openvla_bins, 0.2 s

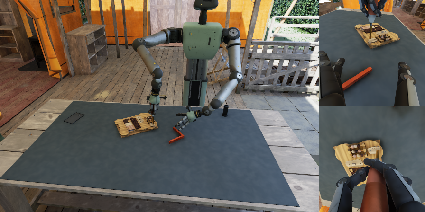R -54 35 1545, -15 82 55, 32 57 -75, 24, tips 0 -11 142, 23 -9 143, 0 31 147, -23 -2 145. L 138 107 1563, -90 30 31, 12 -51 85, 126, tips 0 76 145, 23 -102 130, 0 -74 147, -23 -102 129. Base. Camera 987, 0 -86 -52

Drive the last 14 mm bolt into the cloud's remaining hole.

128 128 128 128 128 128 19 128 128 128 128 128 128 128 128 128 128 128 128 128 128 128 128 128 128 255 128 128 128 128 128 128 128 128 128 128 128 128 128 128 128
